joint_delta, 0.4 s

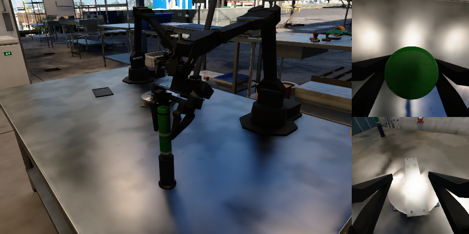R joints 95 9 119 -80 54 -62, 185 -37 137, 76 45 -47, 51 -86 -1, 62. L joints -3 18 81 1 59 -4, 581 496 158, 37 0 -93, 0 -100 0, 60. Camera 915 945 438, -58 -71 -40, -77 64 -3

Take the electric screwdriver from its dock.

L500508488500505500498
